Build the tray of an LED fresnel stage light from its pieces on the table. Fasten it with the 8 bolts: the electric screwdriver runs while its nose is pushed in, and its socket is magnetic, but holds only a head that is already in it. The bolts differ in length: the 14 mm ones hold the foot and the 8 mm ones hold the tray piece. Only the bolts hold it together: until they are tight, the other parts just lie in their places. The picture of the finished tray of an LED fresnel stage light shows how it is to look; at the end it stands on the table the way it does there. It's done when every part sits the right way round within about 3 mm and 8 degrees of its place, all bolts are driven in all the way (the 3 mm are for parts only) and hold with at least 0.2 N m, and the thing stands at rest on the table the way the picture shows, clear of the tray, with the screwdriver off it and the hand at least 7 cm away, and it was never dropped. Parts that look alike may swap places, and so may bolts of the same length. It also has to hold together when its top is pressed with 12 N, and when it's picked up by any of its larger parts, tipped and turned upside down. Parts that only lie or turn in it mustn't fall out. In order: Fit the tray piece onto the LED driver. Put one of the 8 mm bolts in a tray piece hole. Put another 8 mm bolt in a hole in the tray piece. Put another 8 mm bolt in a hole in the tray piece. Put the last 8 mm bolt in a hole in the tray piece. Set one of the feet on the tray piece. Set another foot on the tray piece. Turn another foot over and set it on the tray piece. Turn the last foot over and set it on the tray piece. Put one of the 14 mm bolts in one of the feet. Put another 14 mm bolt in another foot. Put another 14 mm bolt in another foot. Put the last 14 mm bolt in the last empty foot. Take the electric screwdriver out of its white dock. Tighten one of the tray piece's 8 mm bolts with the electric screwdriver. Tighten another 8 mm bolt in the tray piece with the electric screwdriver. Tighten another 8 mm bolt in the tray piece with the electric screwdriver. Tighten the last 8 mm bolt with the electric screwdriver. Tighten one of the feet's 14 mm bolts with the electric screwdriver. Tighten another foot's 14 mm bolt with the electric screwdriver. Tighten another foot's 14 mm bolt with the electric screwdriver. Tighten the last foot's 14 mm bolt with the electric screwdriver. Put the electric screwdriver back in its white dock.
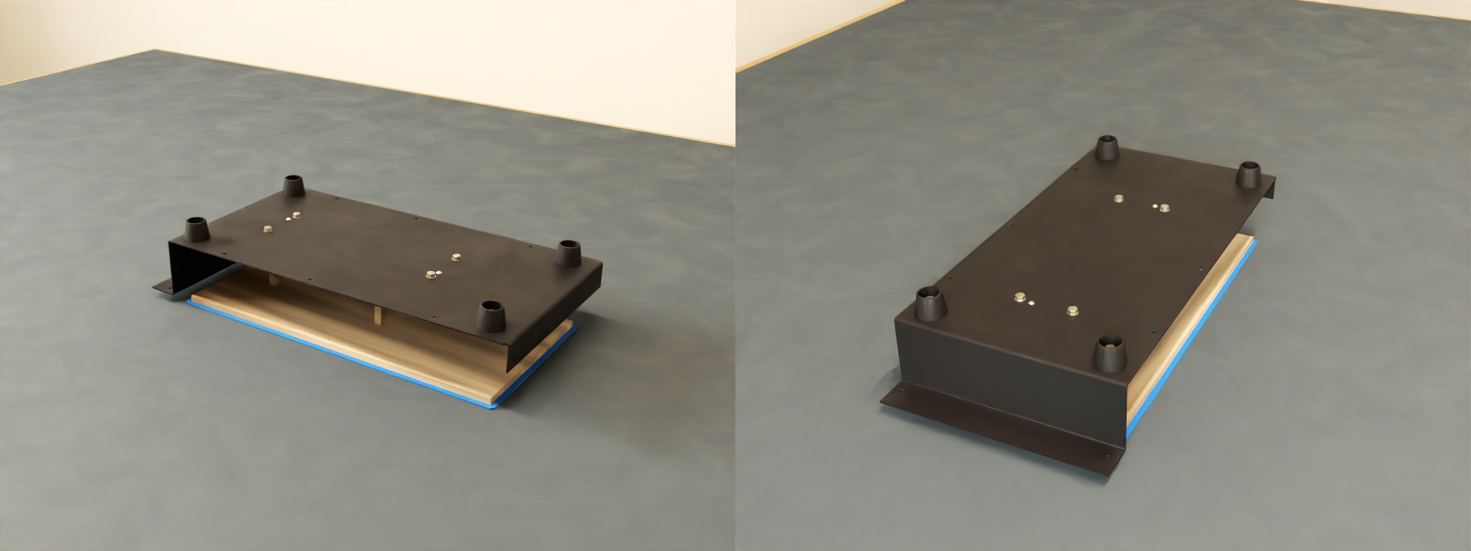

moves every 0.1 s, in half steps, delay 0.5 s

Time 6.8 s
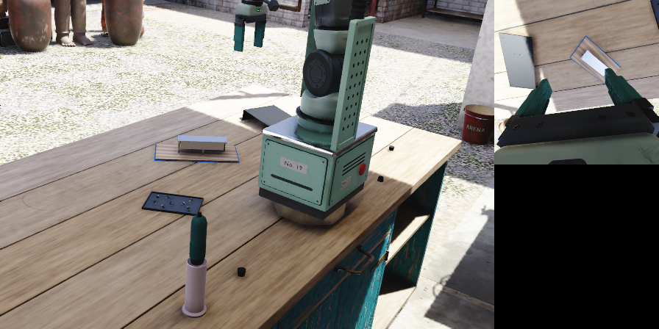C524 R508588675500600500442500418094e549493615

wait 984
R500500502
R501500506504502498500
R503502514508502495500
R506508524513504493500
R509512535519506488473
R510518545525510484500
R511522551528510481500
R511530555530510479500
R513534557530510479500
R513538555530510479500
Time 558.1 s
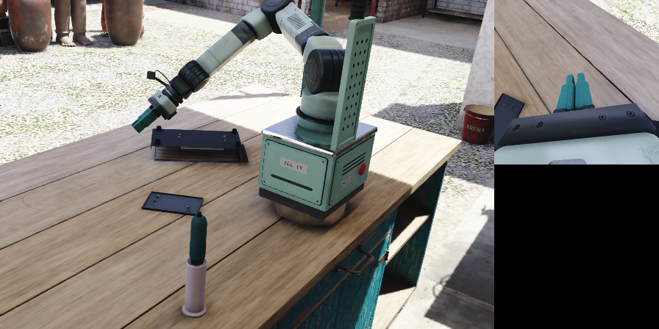C524 R429646641429564469461501592006e532561681

R528510580484484526500
R529516568486488519500
R525520552487490515500
R517524534491494511500
R512526521495496507500
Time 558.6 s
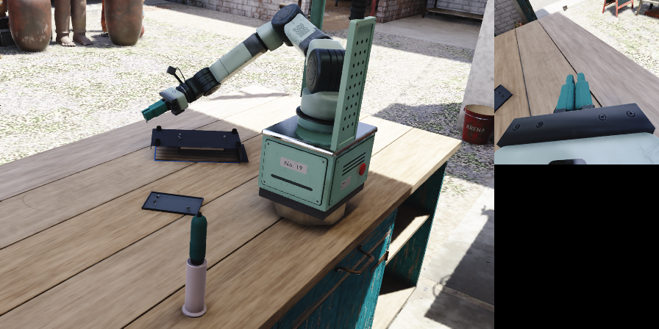C524 R432645665422537450447502585006e541571686

R503524508
R498520502
R498514498
R500510500
hold
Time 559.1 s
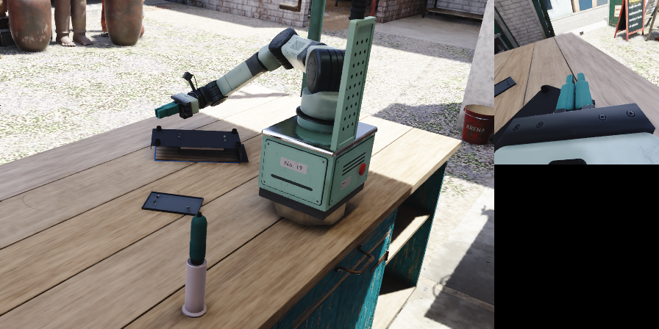C524 R439649682423517438437502578006e540589686

hold
hold
hold
hold
hold
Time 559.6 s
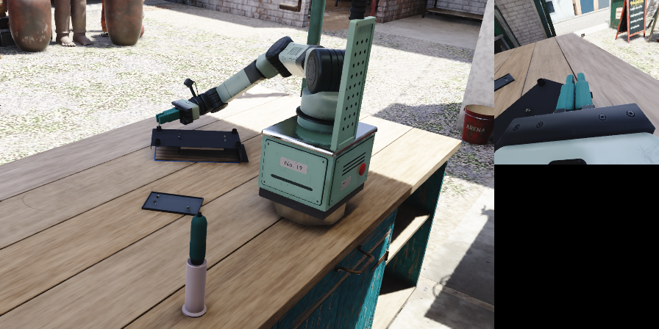C524 R439654683424515437437502577006e538595685

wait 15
R500502500
R500504500
R500504500
R500504500
R500504500
R500504500
hold
hold
hold
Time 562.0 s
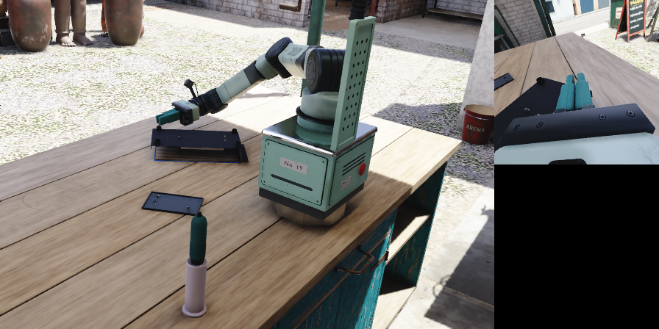C524 R439655683424515437437502577006e538595685

hold
hold
hold
hold
hold
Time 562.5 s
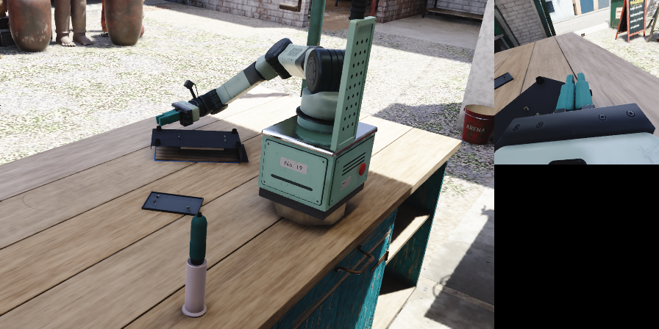C524 R440655683424515437437502577006e538596685

hold
R500502500
hold
R500502500
hold
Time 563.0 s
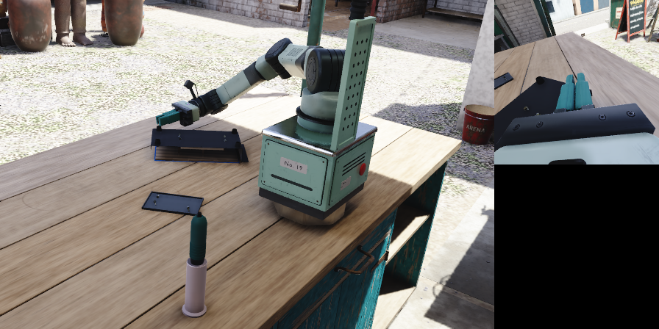C524 R440655683424515437437502577006e538596685

hold
hold
hold
hold
hold
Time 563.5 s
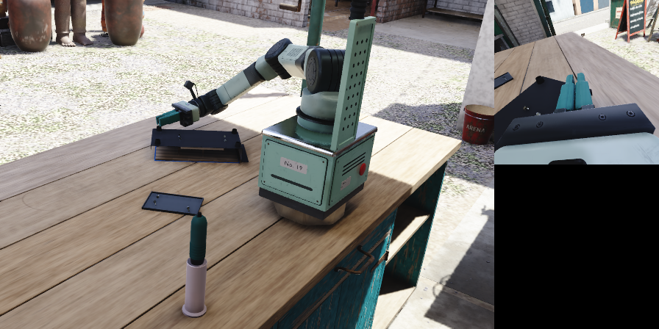C524 R440656683424515437437502577006e538596685

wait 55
R498502498
R498502498500500500514
R500502500500500500504
R500500500
hold
hold
hold
hold
R500496500
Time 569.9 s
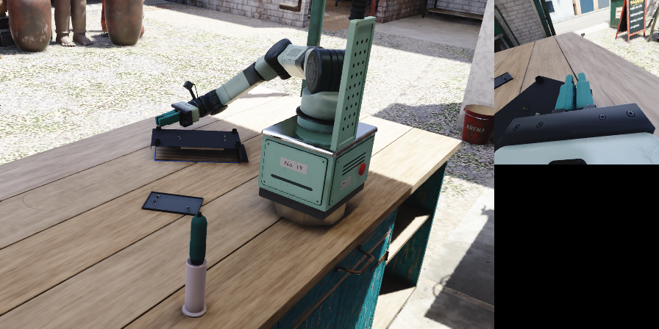C524 R439656683424515437437502577016e538596684

R500492500
R500484498
R499478494502498500500
R498474482504494496500
R495472468507492491532
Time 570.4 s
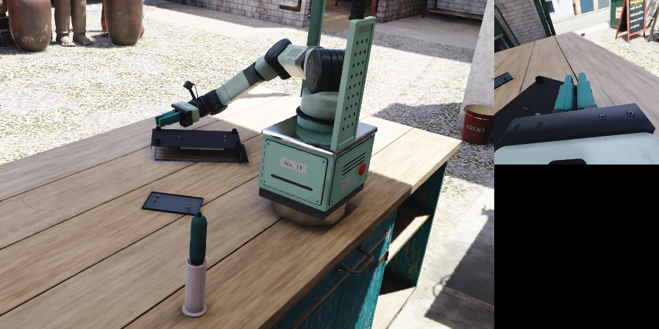C524 R439656683424516437437502577010e538596685

R491474449511488487500
R490476433517484484500
R490482421520480482500
R494490414522478480500
R495492408524476480500
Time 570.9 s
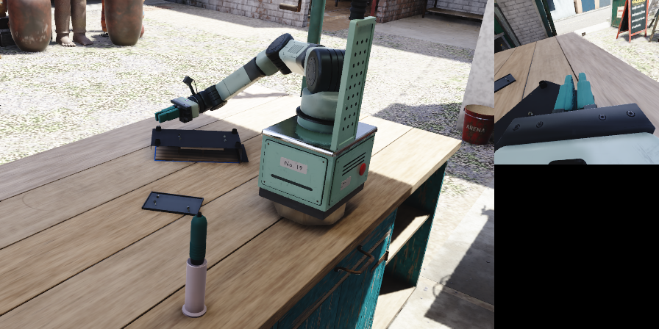C524 R439651681425517436435501576010e538591685

R497496410524476482500
R499502410524476482500e450436463
R504506411525478484500
R506510415527478485500
R510512417527476485500
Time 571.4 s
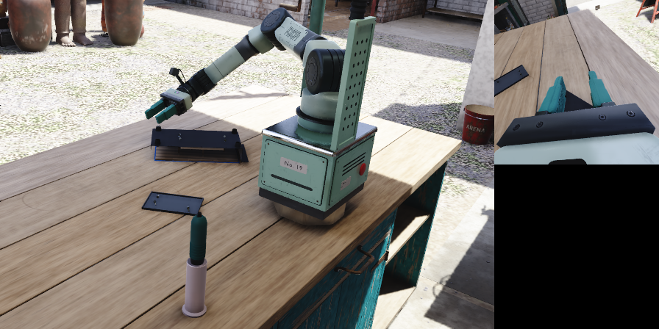C524 R437646662440538430424501565042e531571683

R514512414527476485500
R516514414529478487500
R518518414529478489500
R520522412529476491500
R524528411529476493500
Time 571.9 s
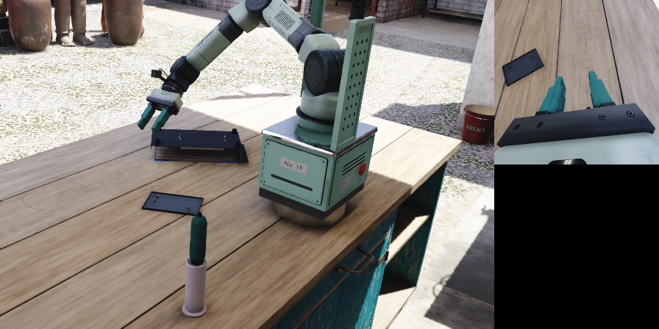C524 R437647638463563432412500548042e517553672

R526532415529478493500
R530538413531478493500
R530542417530478495500
R528544431526482498500
R523546442522484498500
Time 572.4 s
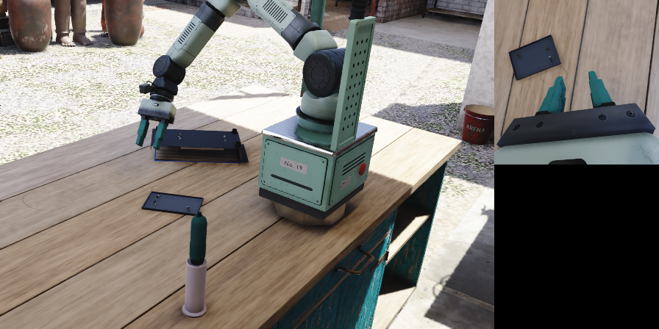C524 R442652614485583446404500527042e502540652

R518540458514490499500
R513534473510494499500
R507524487506496499500
R502516496
hold
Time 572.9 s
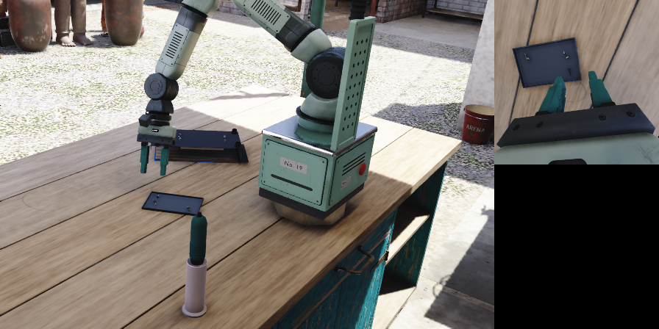C524 R450662592497595468400500508042e487535624

R500502500
R500500500
hold
hold
hold
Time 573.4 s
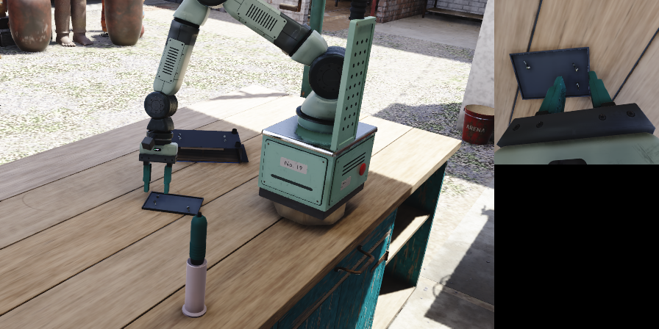C524 R453670585500597476400500502042e482538612

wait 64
R500500500500500500471
R500502500
R500506500500502500500
R500508500
R502510500500502500500
R502510500
R502510500
R500512500
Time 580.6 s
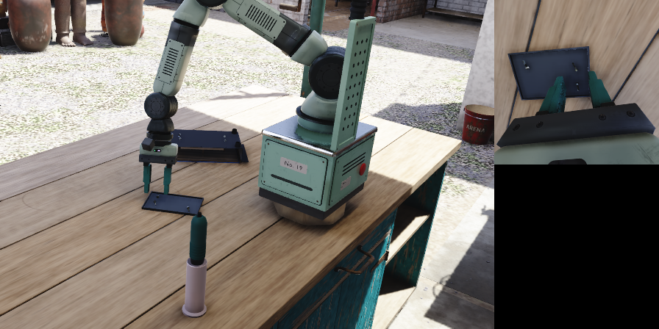C524 R453671585500597476400500502034e482539612

R500512500
R500508500
hold
hold
R500500500500500500487
